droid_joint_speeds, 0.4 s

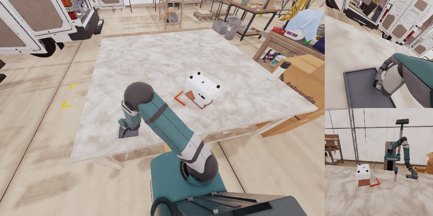R joints -44 48 117 -32 10, 442 397 8, 5 19 -98, 80 58 15, 0, tips 18 40 105, 19 54 107, 7 45 63. Torso joints 605. Base. Camera 13 161 788, 59 -10 -80, -17 -99 0

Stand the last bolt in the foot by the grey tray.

[0.12, -0.22, 0.18, 0.16, -0.50, 1.00, 0.000, 0.000, 0.000, 0.000, 0.000, 0.000, 0.000, 0.000, 0.000, 0.000, 0.000, 0.000, 0.000]
